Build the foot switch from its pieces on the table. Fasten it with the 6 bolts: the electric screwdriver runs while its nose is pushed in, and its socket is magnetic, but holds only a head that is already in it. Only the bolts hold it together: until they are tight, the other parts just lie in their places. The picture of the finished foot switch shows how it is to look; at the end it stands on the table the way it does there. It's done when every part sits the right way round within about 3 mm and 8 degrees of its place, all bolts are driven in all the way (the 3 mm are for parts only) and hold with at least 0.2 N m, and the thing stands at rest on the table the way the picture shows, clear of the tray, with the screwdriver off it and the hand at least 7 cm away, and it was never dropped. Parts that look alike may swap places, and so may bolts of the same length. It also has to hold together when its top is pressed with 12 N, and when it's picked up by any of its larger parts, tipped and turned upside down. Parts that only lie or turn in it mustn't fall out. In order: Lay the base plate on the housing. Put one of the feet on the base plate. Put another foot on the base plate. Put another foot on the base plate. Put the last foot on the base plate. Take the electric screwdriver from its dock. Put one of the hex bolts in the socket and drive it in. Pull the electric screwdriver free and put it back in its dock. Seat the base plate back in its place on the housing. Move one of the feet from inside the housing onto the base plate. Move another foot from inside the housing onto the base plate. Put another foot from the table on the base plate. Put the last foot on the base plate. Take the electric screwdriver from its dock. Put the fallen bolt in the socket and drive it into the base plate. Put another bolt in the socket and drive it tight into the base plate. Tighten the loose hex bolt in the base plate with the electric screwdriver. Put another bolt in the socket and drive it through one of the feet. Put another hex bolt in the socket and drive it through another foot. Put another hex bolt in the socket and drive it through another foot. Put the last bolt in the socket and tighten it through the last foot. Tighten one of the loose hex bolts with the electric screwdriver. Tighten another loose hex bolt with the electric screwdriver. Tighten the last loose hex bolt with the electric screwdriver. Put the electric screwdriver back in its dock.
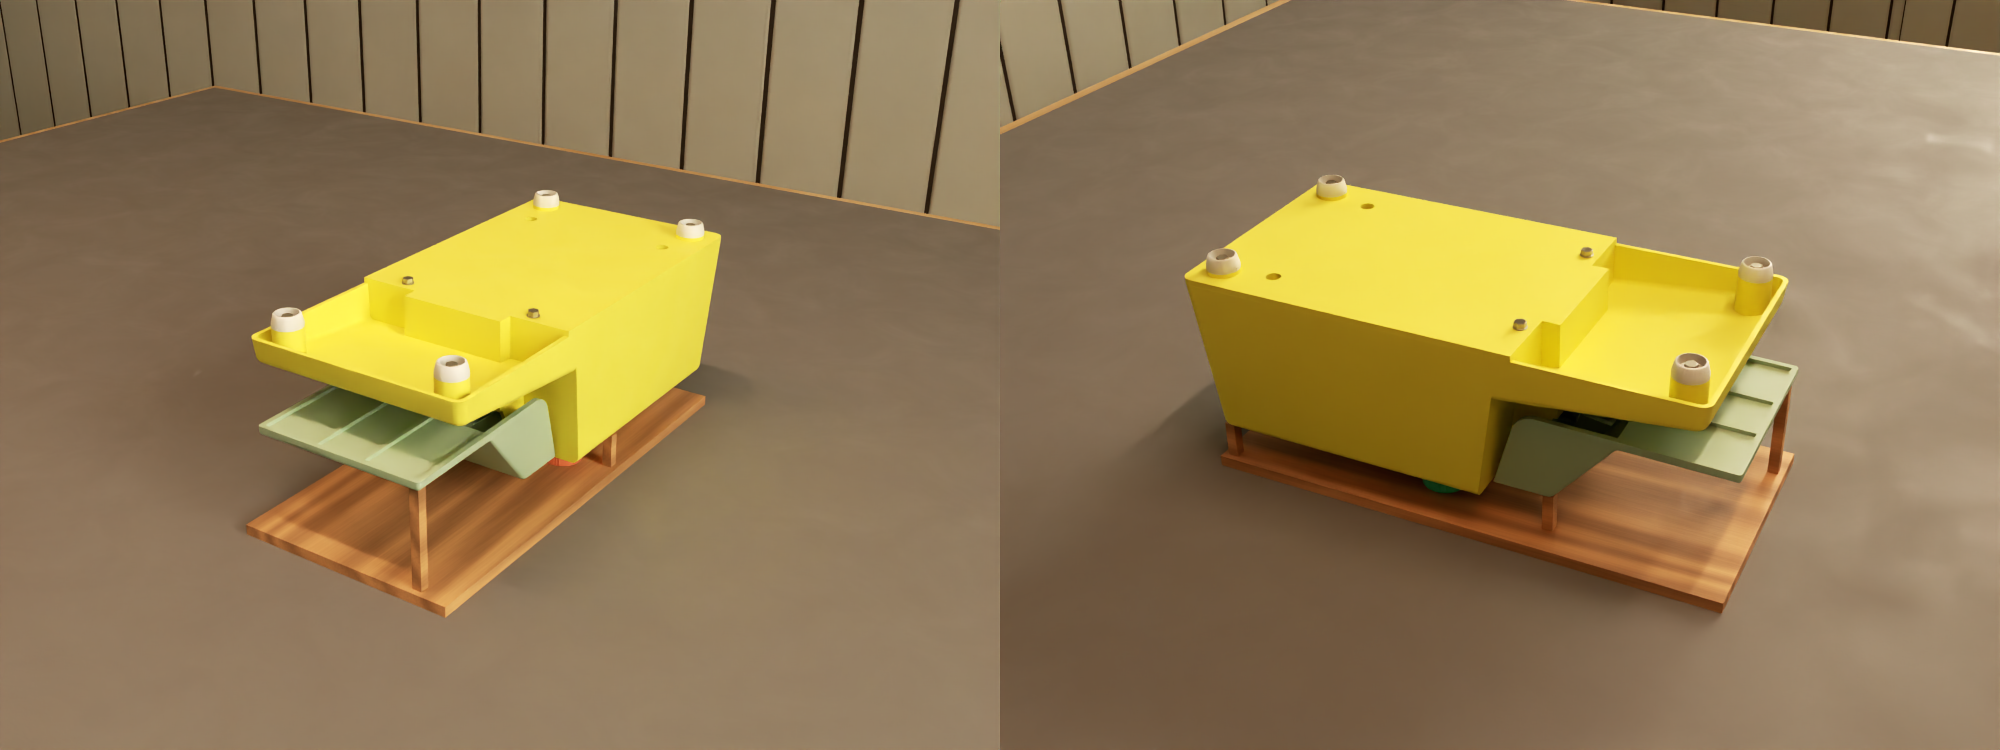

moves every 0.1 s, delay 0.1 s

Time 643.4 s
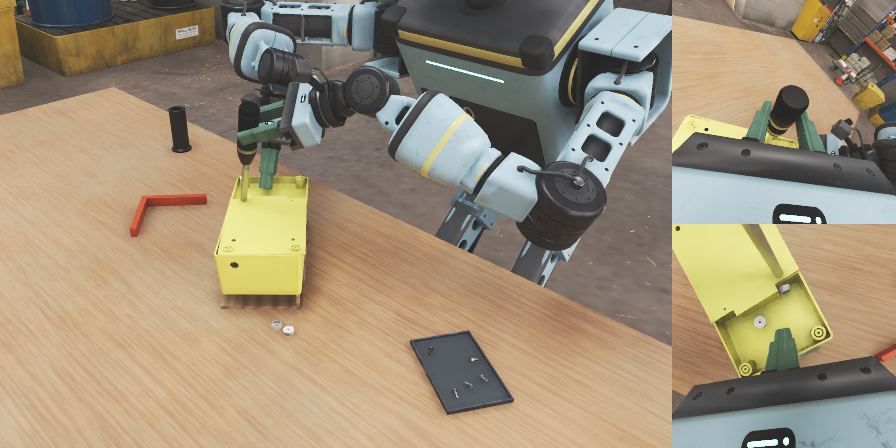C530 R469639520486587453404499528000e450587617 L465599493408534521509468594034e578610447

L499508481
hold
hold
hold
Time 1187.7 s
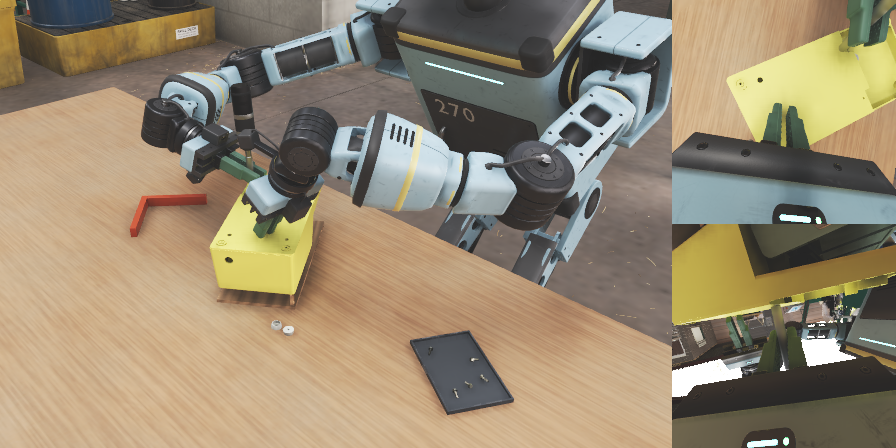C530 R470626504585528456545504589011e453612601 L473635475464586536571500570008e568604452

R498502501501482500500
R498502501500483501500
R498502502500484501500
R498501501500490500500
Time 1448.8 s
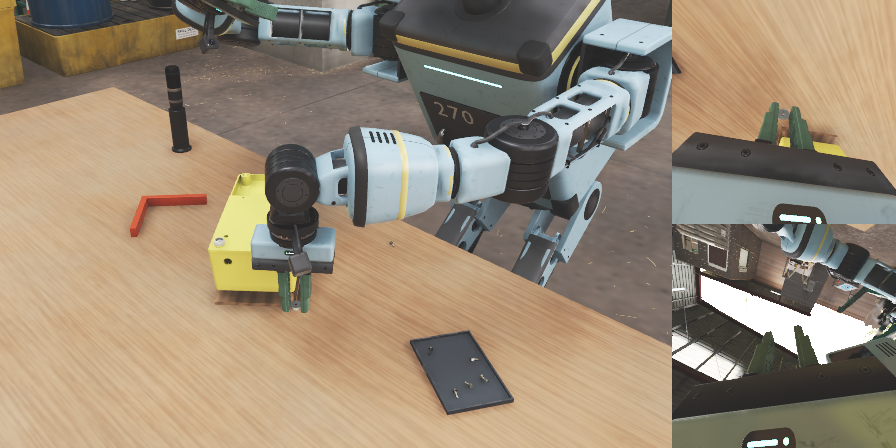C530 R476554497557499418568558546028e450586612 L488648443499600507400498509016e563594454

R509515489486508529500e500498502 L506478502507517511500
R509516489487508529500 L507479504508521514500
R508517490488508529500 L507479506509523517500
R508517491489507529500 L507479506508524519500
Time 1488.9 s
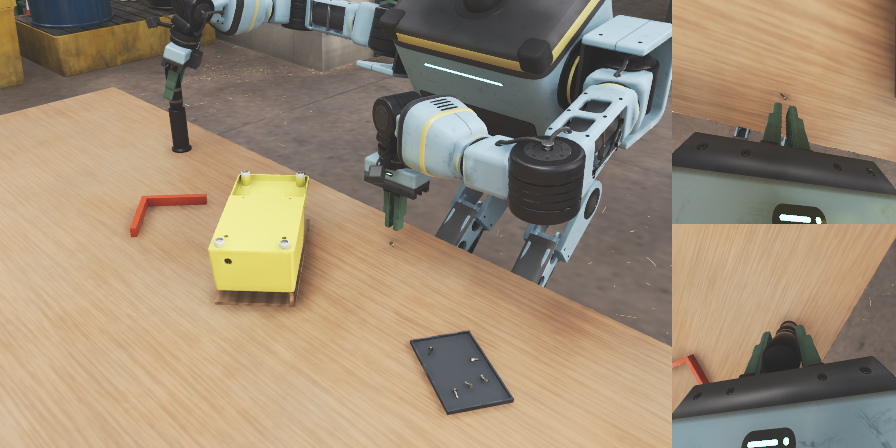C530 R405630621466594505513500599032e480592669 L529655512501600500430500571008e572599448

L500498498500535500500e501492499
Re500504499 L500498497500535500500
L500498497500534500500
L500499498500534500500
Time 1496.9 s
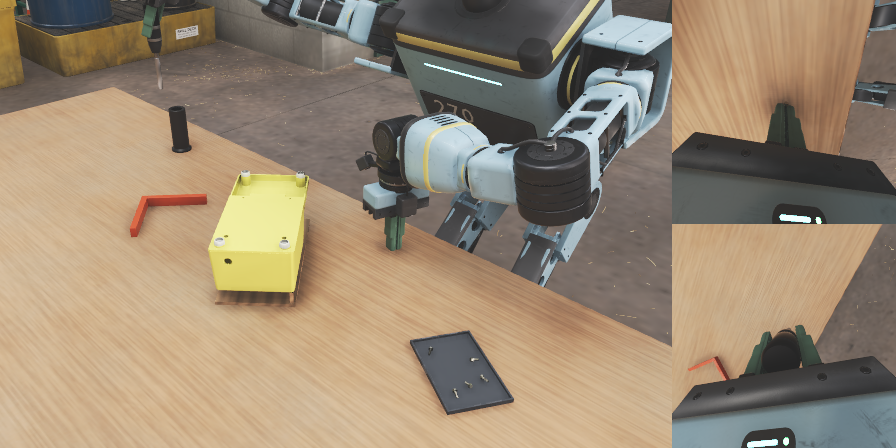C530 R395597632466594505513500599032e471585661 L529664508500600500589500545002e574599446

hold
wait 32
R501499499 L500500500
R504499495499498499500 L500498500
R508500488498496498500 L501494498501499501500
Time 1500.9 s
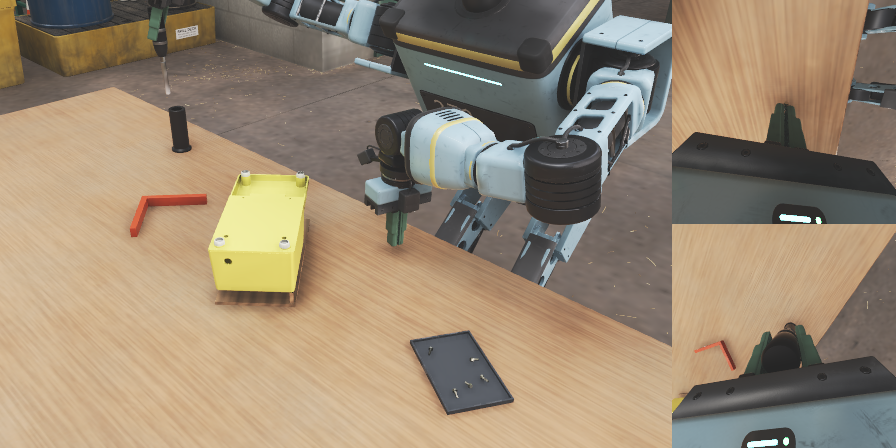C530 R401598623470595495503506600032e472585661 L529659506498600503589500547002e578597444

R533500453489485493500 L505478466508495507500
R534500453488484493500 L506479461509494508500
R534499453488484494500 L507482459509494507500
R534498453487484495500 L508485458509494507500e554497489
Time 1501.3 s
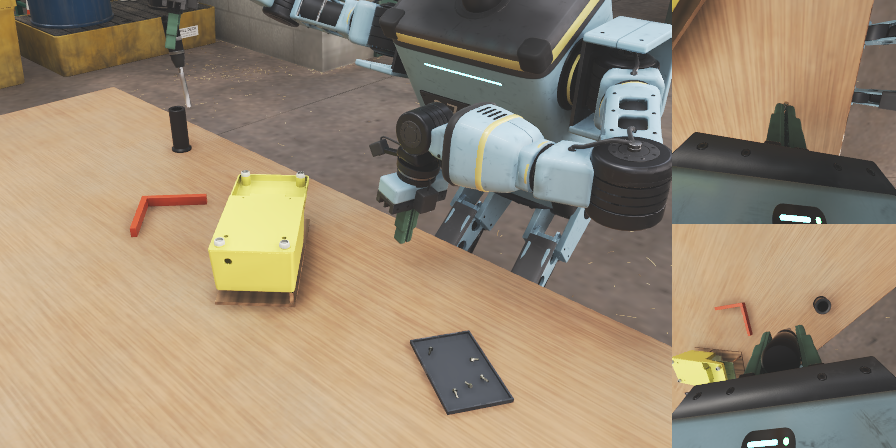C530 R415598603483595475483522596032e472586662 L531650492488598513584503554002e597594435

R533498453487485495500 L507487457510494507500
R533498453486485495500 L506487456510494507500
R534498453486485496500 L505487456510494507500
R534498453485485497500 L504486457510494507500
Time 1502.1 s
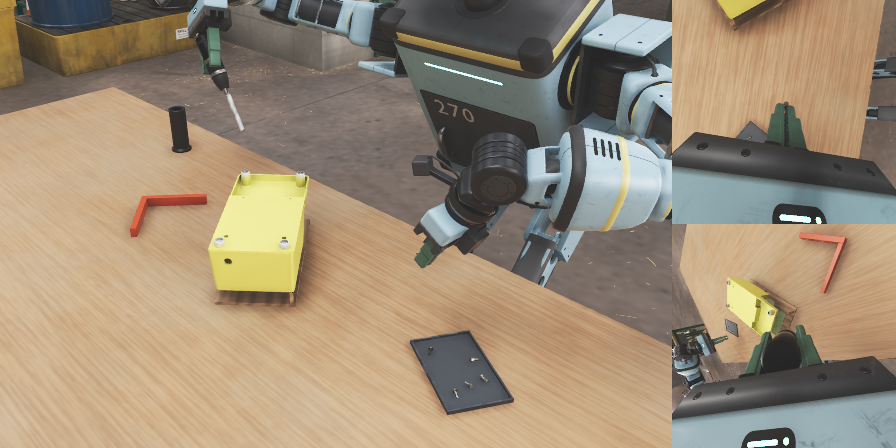C530 R443598562512578438450559564032e470585659 L534637456465586537573501568002e630595432

R532497455485489499500 L495493491503499502500
R532497455487491500500e489494485 L496497497
R533498456491494500500
R533500456494496500500e485491475 L499500500500499500500
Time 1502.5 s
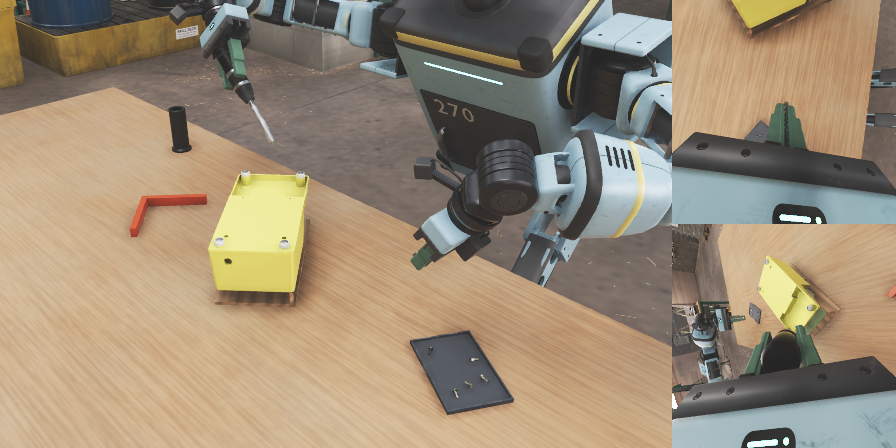C530 R457597542524563426442570542032e465584653 L532634451462583540572499570002e630594432

R532502455e483490469 Le501503499
R531500455
R532500455499500500500e483486460
R532500456
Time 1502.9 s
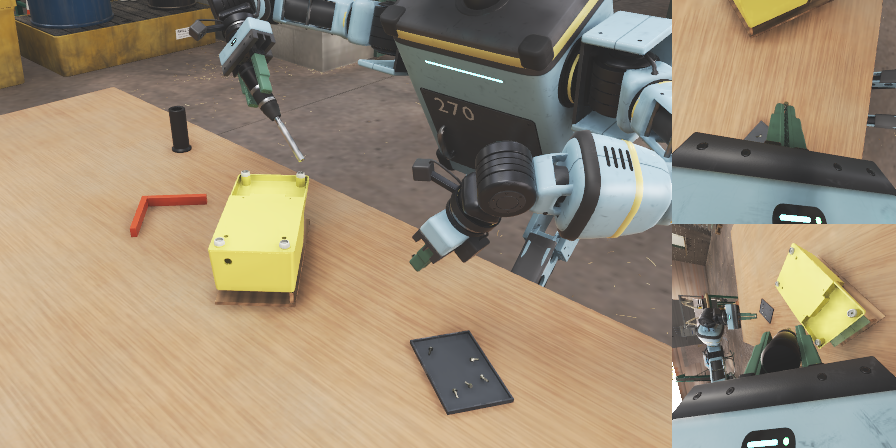C530 R471598523527560424441572536032e458581640 L532635451462583540571499570002e630595432

R531503458e489485457
R531504458 Le500503499
R530502457
R530500457 L500497500500500501500
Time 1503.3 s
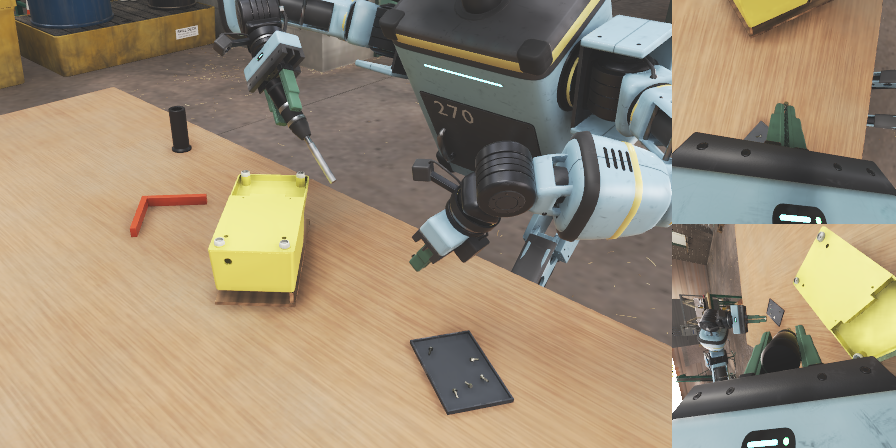C530 R484600505528559424441573535032e452574622 L532635451462583540571499570002e630595432

R530504457
R530505457e504487448
R530507459
R529507462
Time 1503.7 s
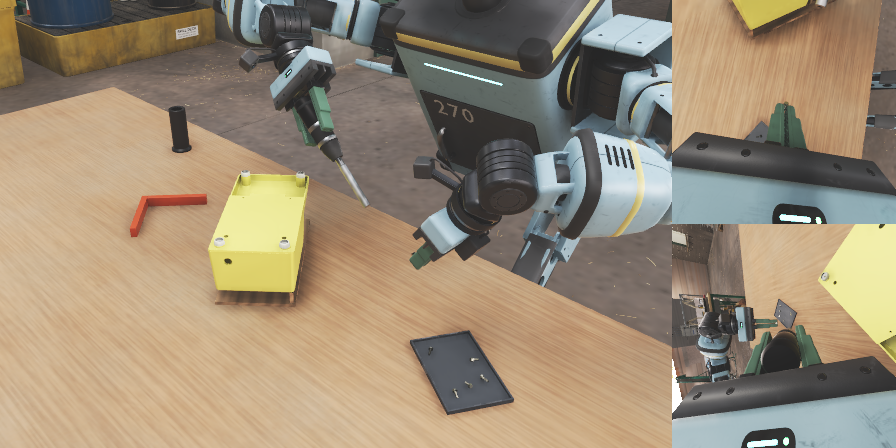C530 R497601486528559424441573535032e452568599 L532634451461583540571499570002e630595432

R524508468
R519508476e508498470
R512507485
R507505492
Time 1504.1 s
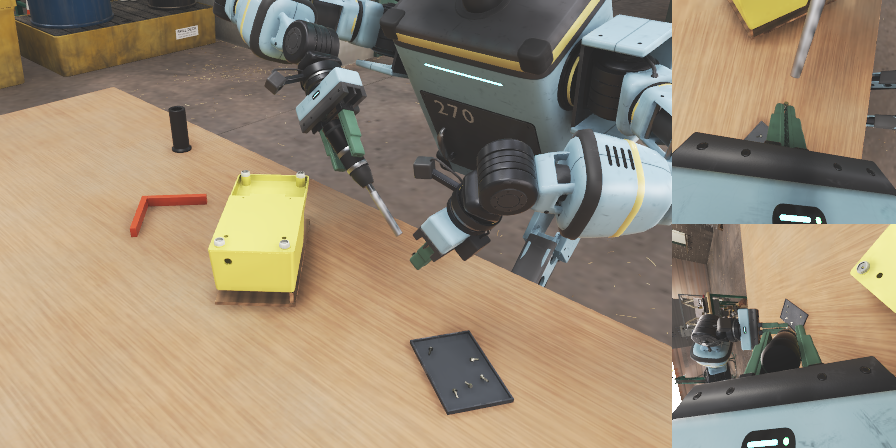C530 R508605472528559424441573535032e456566582 L532634451461583540571499570002e630594432

R502503497
hold
hold
hold
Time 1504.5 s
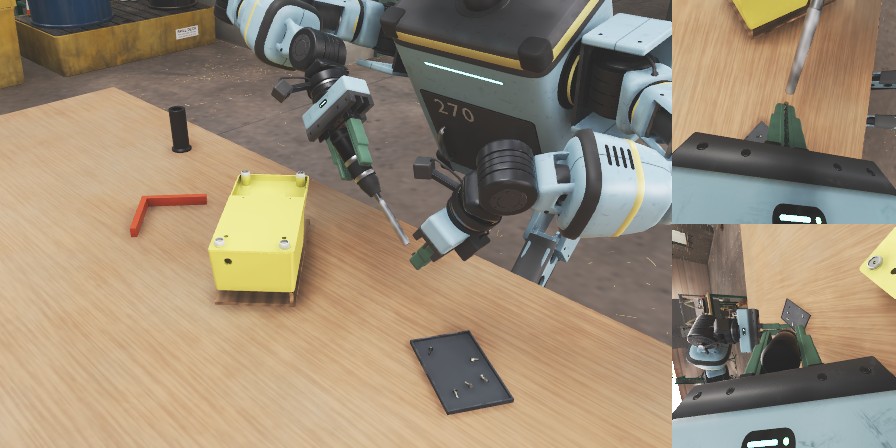C530 R510606470528559424441573535032e456567579 L532634451461583540571499570002e630594432

R500499500
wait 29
R502501499
R503503498
R504504497
R504505497
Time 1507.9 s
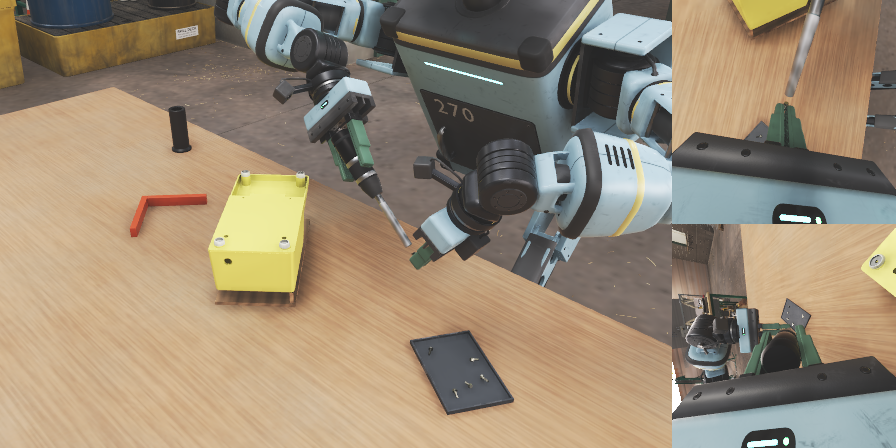C530 R510607469527559424441573535032e457567578 L532634451461583540571499570002e630594432

R504504497 L500499500
R503503497
R502502498
R503503498
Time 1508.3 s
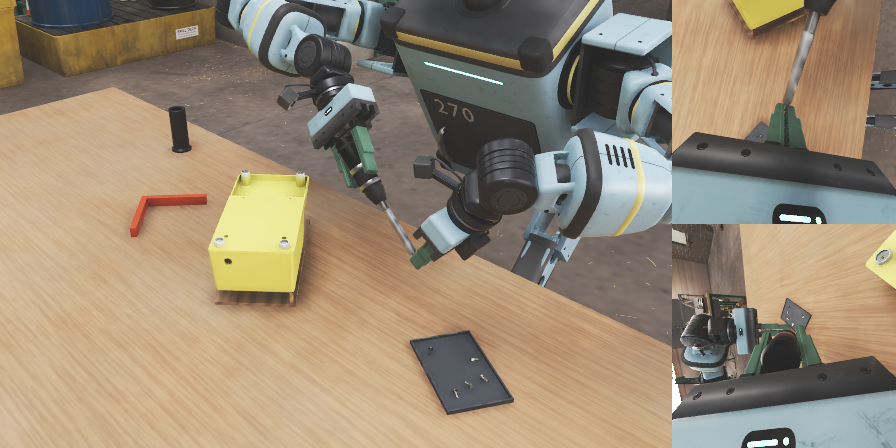C530 R512609468527559424441573535032e457568576 L532634451461583540571499570003e630594432

R503503498
R503502498 L500499500500500500509
R503502497
R504503497
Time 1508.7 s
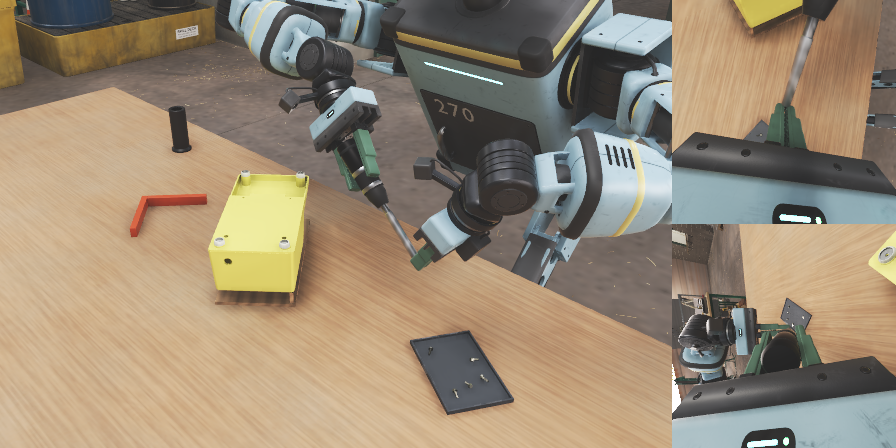C530 R512610467527559424441573535032e457568575 L532634451462583540571499571003e630594432

hold
hold
hold
L498498503
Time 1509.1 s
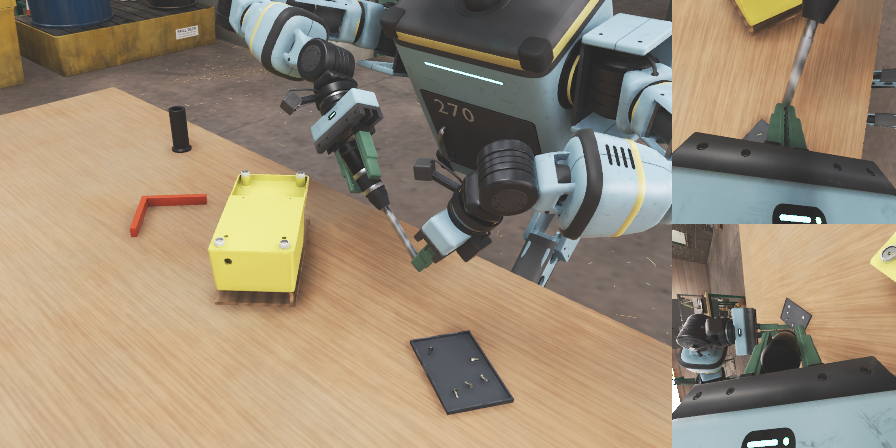C530 R513610467527559424441573535032e458569574 L532634450462584540571499571003e630594432

R500499500500500500500 L500500500500500500500
R500499500
hold
hold
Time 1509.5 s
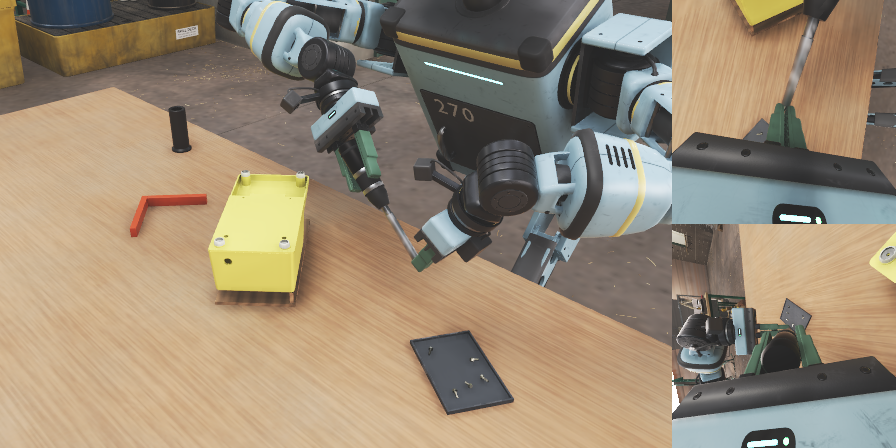C530 R513610467527559424441572535032e458569574 L532634450462584540571499570003e630594432

hold
hold
hold
hold
L500499500
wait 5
R500499500
R500499501 L500500501500500500514
L500500501500500500512
R500499500
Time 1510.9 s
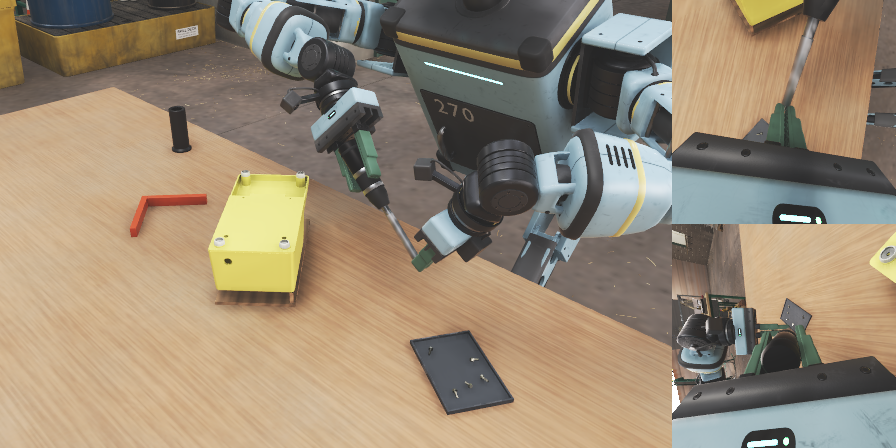C530 R513610467527559424441572535032e458569574 L532634450462584540571499570007e630594432

L500500500
hold
hold
hold
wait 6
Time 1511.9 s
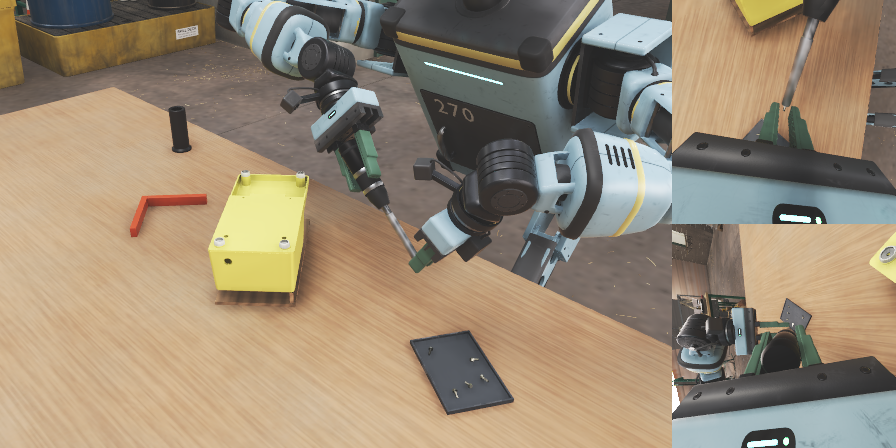C530 R513610467527559424441572535032e458568574 L532634450462584540571499570015e630594432

hold
hold
hold
hold
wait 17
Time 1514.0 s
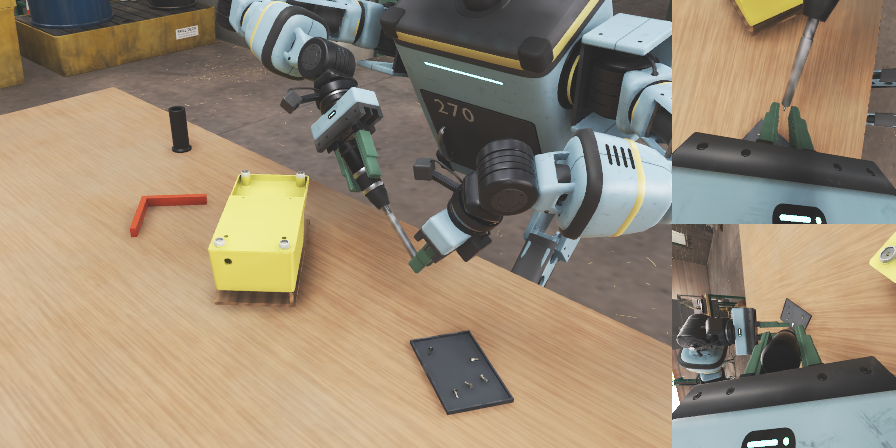C530 R513610467527559424441572535032e458568574 L532634450462584540571499570015e630594432

hold
hold
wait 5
R499498501
R498497502 L500502499
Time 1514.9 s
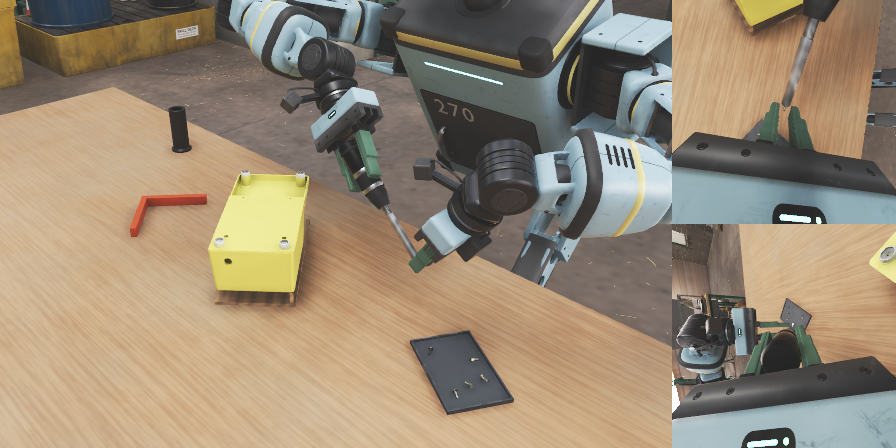C530 R513610467527559424441572535032e458568574 L532634450462584540571499570015e630594432

R495494506501500501500 L498502498
R491490511503499504500 L493500497
R485485515505499508500 L484496499
R479481520509499512500 L474491502
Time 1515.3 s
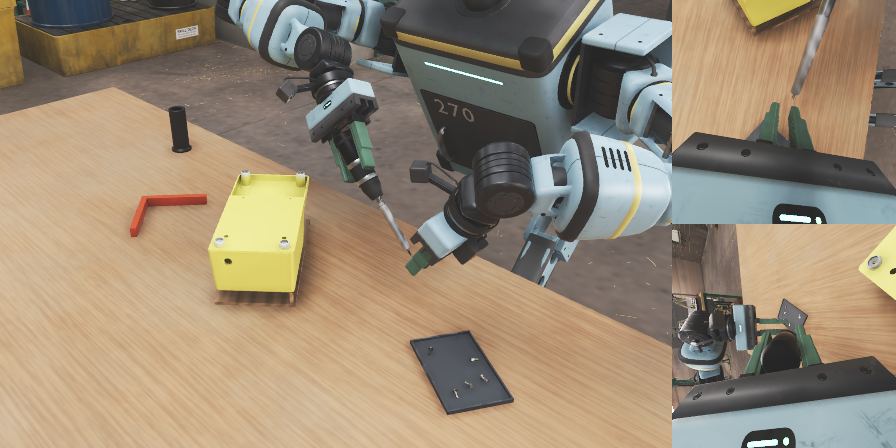C530 R510607470525562426437569537032e457566577 L530635449462584540571499570015e629594432

R475479526512498515500 L465488505500500501500
R473478529513498517500 L458485508
R472479531514497517500 L454485511500500500497
R470480532515496517500 L453486513500500500496
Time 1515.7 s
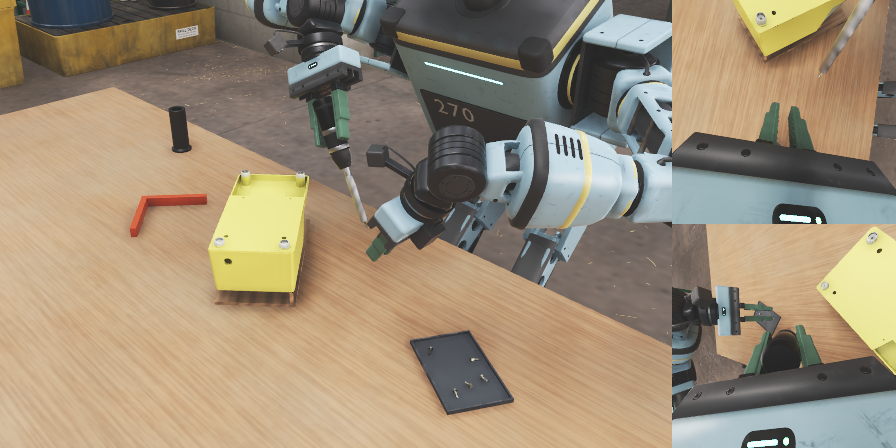C530 R499598482510579439423545545032e459556584 L514629452462583540571499570014e615593432

R469484533516496517500e503489510 L452487513e454490509
R471491532516496516500e500497506 L452489514
R473498529515497513500e498502504 L452492514499499501497
R478504523512498511500 L452497515
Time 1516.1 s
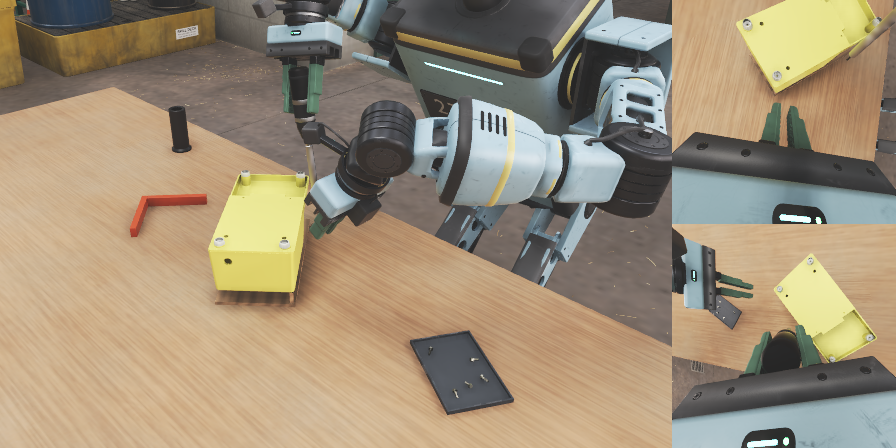C530 R487593496493591459413514547032e460551588 L493624458462583540571499570005e593589436

R484508517508498508500 L454503514500500501504
R491507509505499504500 L458510513
R496505504 L465515511
R499503501501500501500 L473518508
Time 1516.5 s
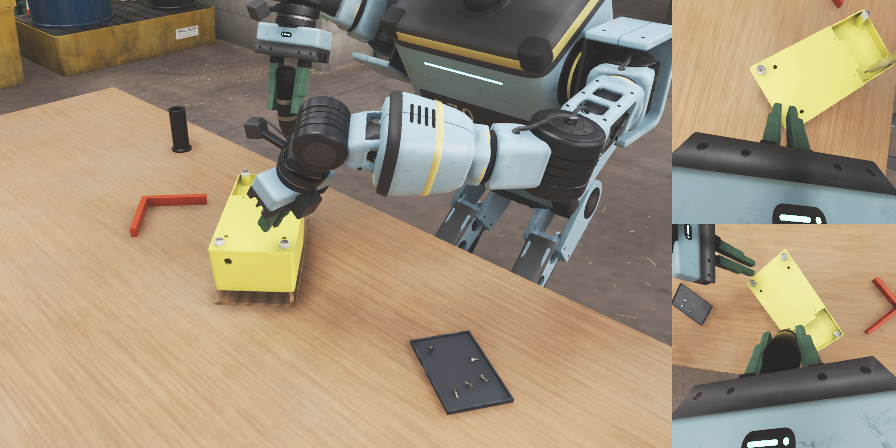C530 R481595502485594469411501546032e459551590 L474626464462583540571499570009e574589446

L482517505
L491512503
L497508501
L499504500
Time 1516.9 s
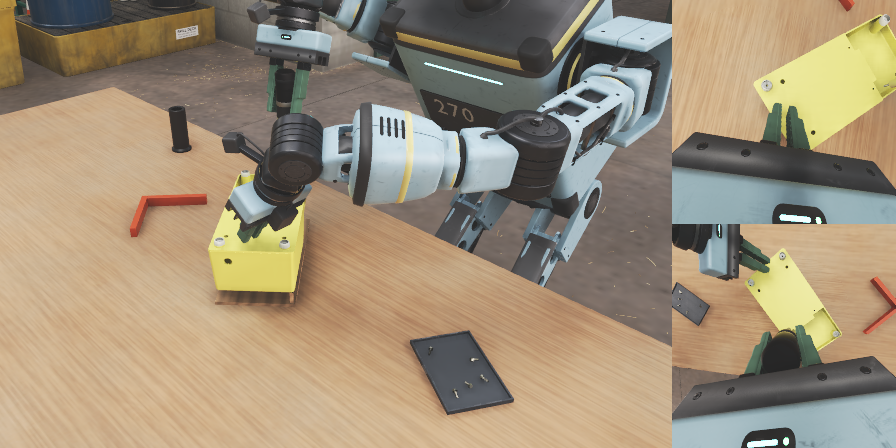C530 R481596502484594470411500546032e459551590 L468632466461583540571499570009e566592452

hold
hold
hold
hold
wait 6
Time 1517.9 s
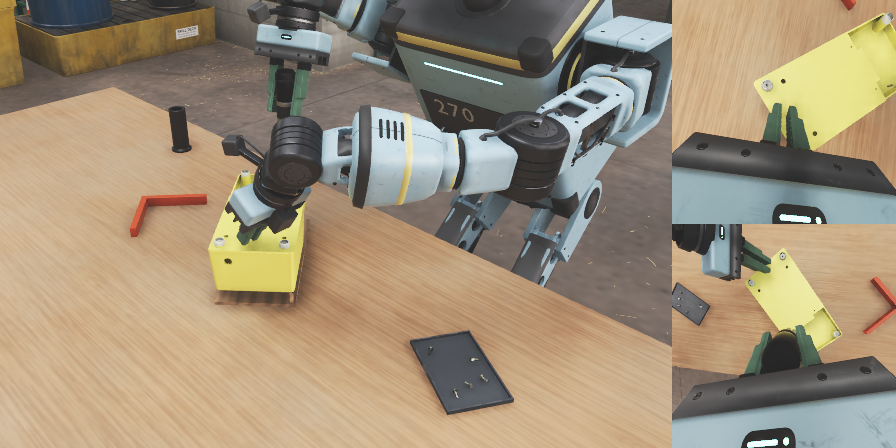C530 R481596502484594469411500546032e459551590 L467633466461583540571500570009e566592452

hold
hold
hold
hold
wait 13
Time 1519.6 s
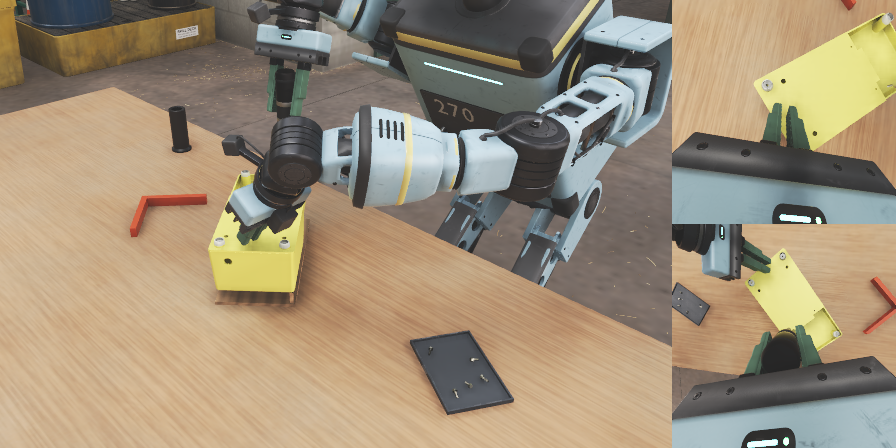C530 R481596502484594469411500546032e459551590 L467633466461583540571500570009e566592452

hold
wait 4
R500501501
R500504501
R500507501
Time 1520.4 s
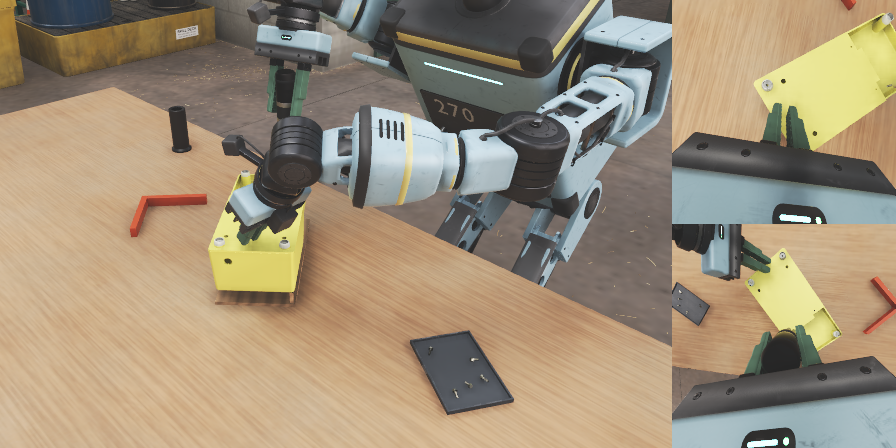C530 R481597502484594469411500546032e459552590 L467633466461583540571500570009e566592452

R500509501
R500507501
R500505500
R500503500
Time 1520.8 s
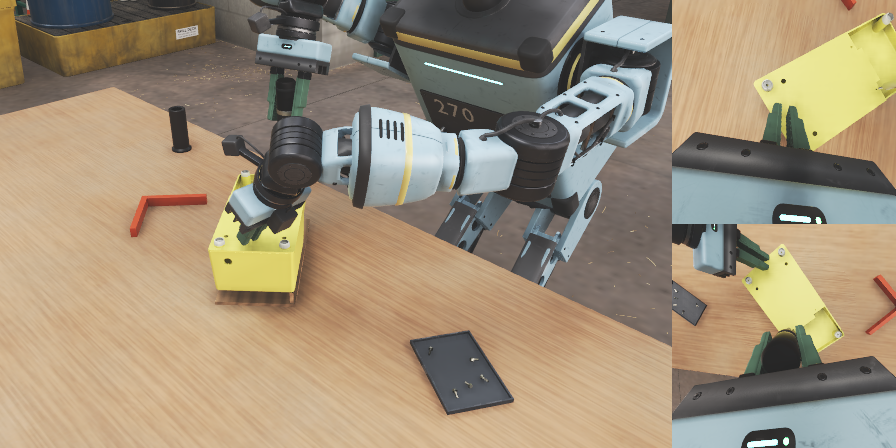C530 R481600502484594469411500546032e458553590 L467633466461583540571500570009e566592452

R500503500
hold
R501501500
hold
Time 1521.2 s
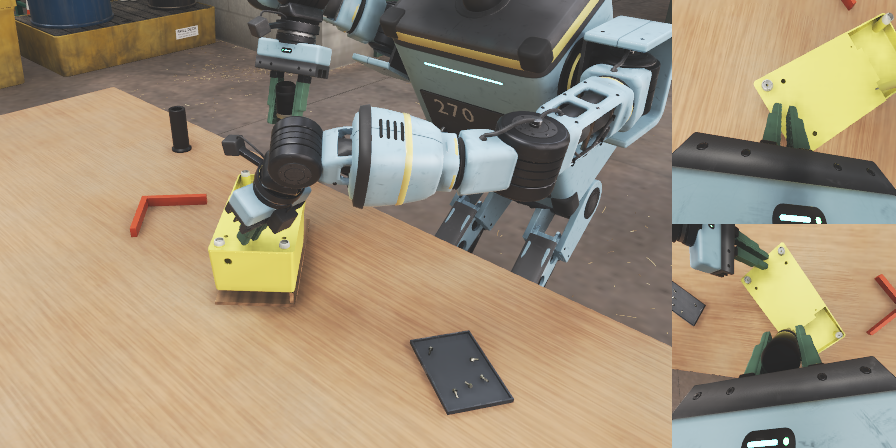C530 R481601502484594469411500546032e458554590 L467633466461583540571500570009e566592452

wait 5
R500499501
hold
R500500501
R500501500
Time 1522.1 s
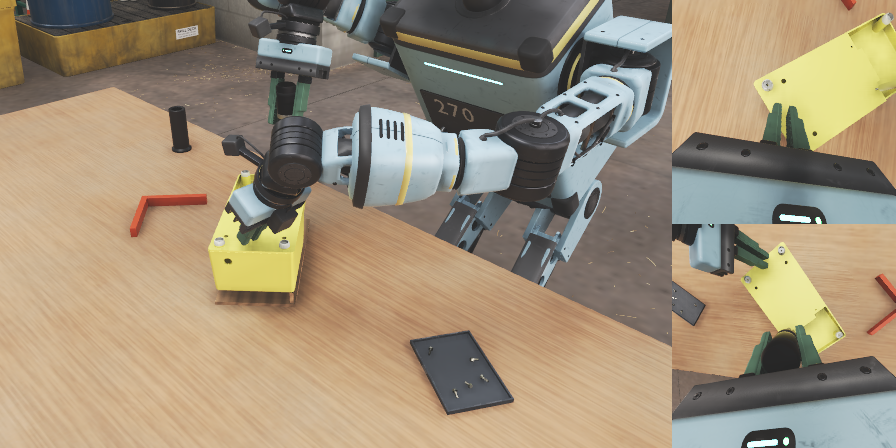C530 R481602502484594469411500546032e458554590 L467633466461583540571500570009e566592452

R500502500
R500502500
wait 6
R499500500
R498500500
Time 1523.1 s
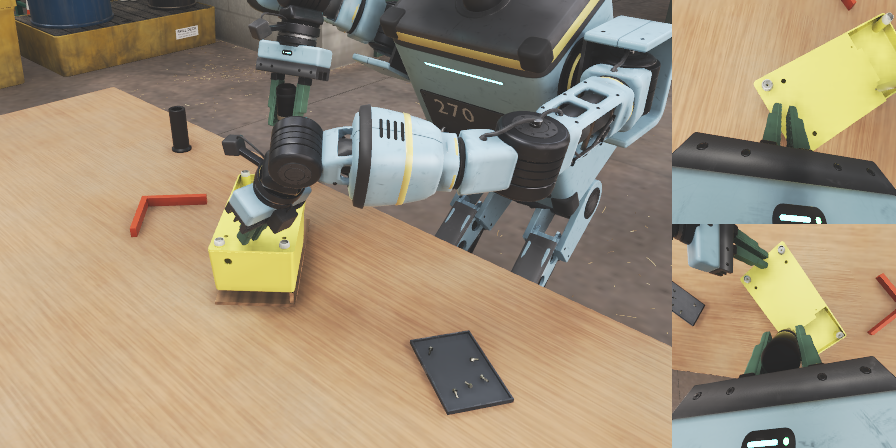C530 R481602502484594469411500546032e458554590 L467633466461583540571500570009e566592452

R499500499
hold
R502499499
hold
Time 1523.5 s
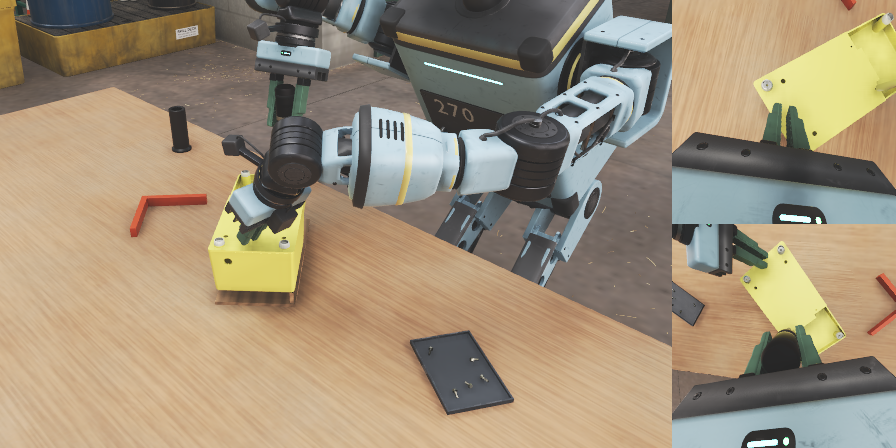C530 R480603502485594470411500546032e458555590 L467633466461583540571500570009e566592452

R502500501
hold
R501500502
R500500502
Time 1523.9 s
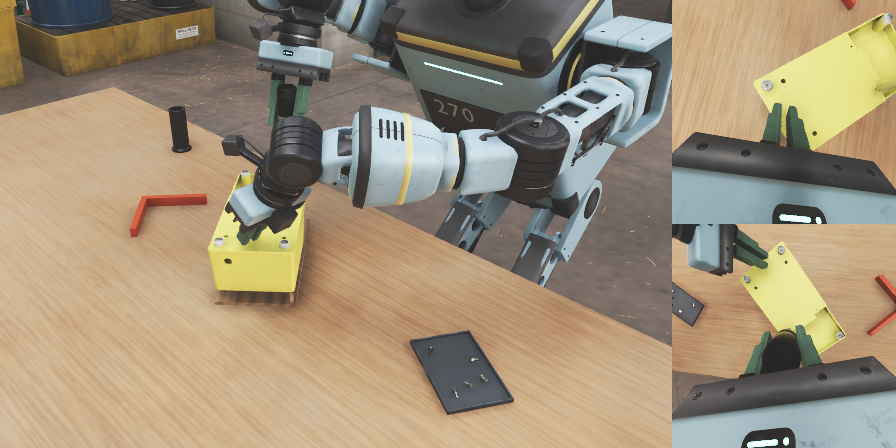C530 R481602502484594469411500546032e458554590 L467633466461583540571500570009e566592452

R499500501
R498501500
hold
R499500499
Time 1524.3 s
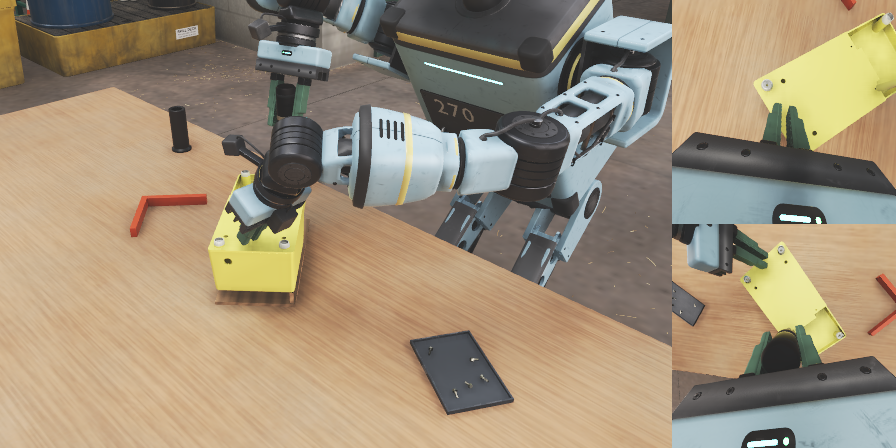C530 R480602503485594469411501546032e458555590 L467633466461583540571500570009e566592452

hold
R499500500
hold
hold
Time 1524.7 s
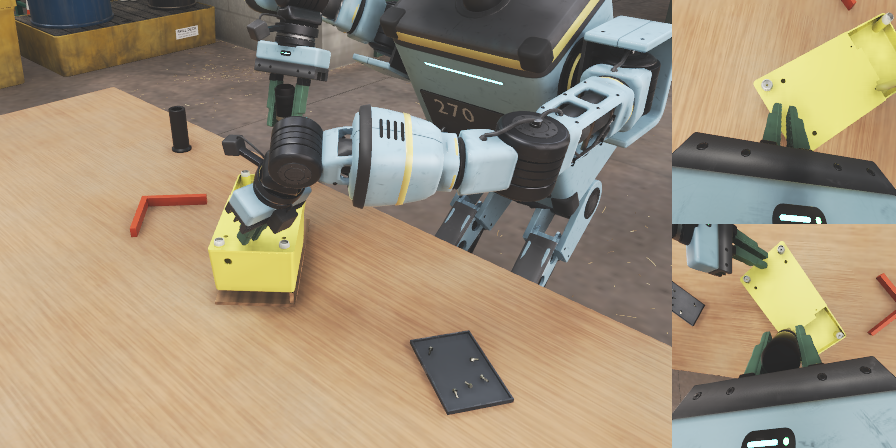C530 R480603502485594469411501546032e458555590 L468633466461583540571500570009e566592452

hold
R500500500
R501500500
R502500500
R502500499
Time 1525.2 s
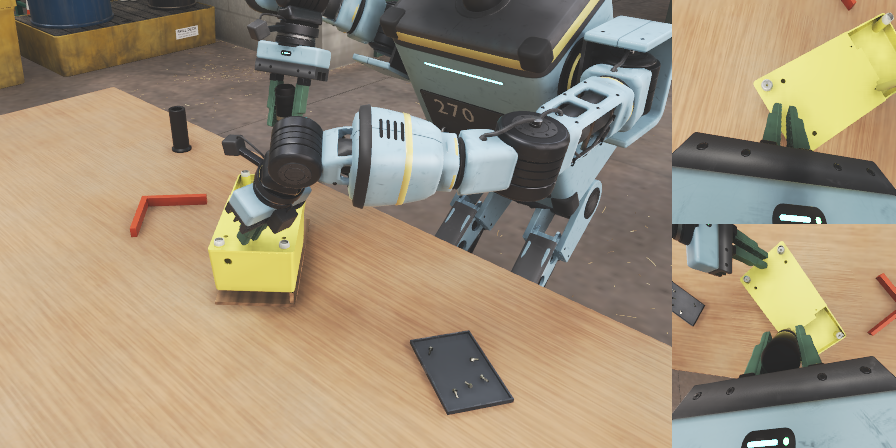C530 R480602502485594469411500546032e458555590 L467633466461583540571500570009e566592452

R502501499
R503500499
hold
hold
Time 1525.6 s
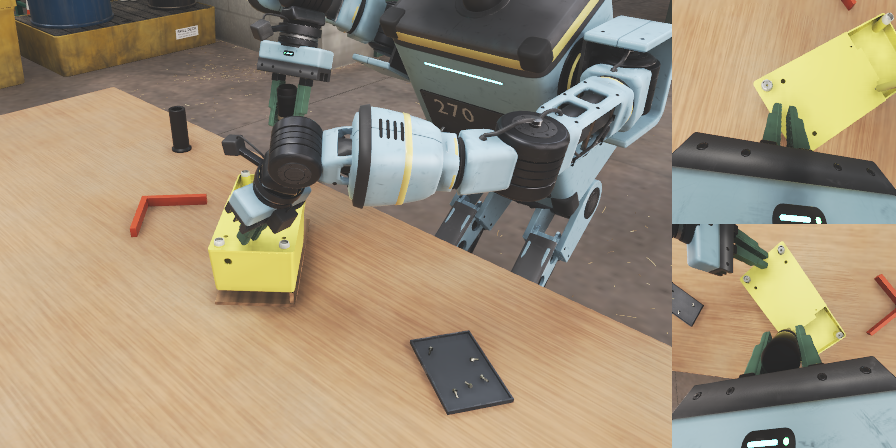C530 R481602502483594470411499546032e458554589 L467633466461583540571500570009e566592452

hold
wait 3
Re490528494
R501500500
R498501500
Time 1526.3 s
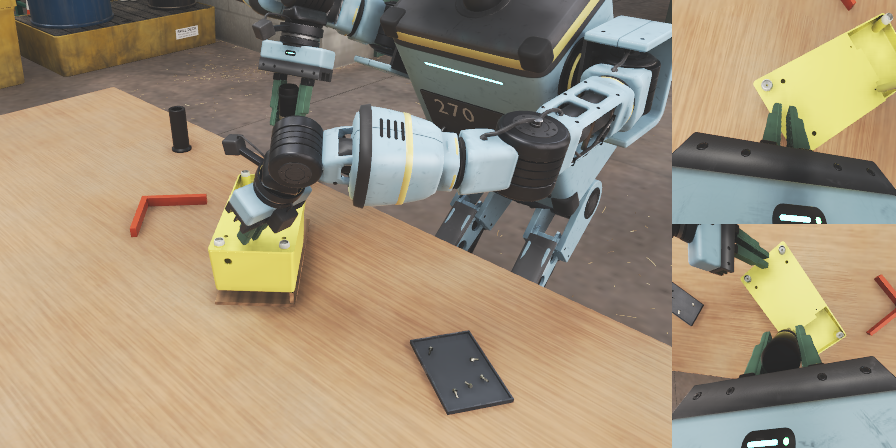C530 R481602502483594470411499546032e457558588 L468633466461583540571500570009e566592452

R498500500
R499500500
R498500501
R497500501
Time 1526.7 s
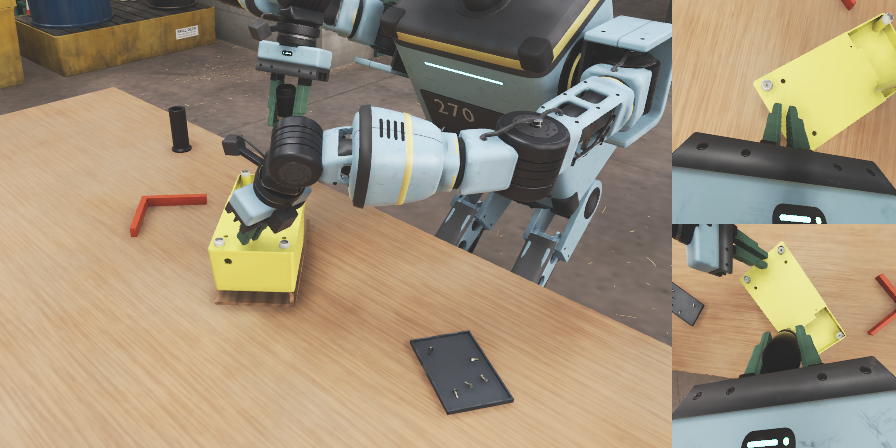C530 R481602502484594470411500546032e456561588 L468633466461583540571500570009e566592452

hold
hold
hold
hold
hold
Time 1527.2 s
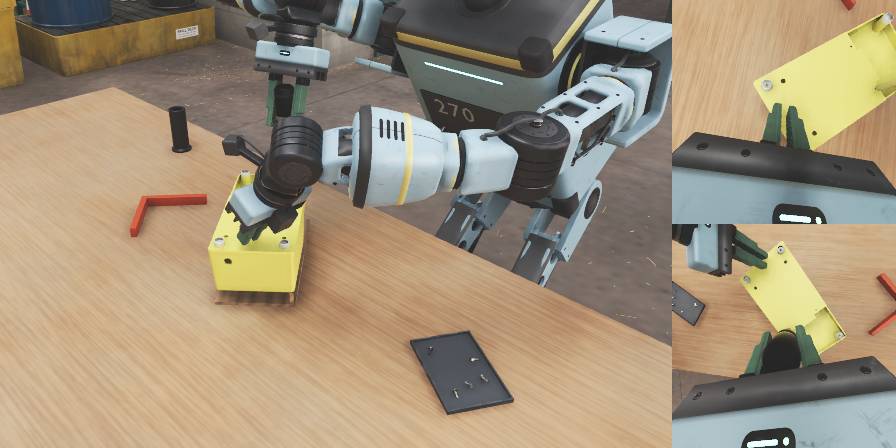C530 R480602502485594469411501546032e455562588 L468633466461583540571500570009e566592452

hold
hold
Re495521492
hold
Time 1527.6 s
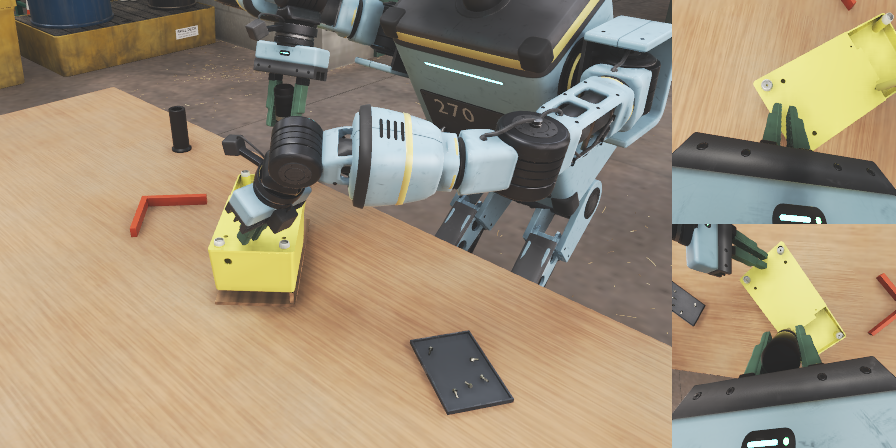C530 R480602502485594469411501546032e455562588 L468633466461583540571500570009e566592452

hold
hold
hold
hold
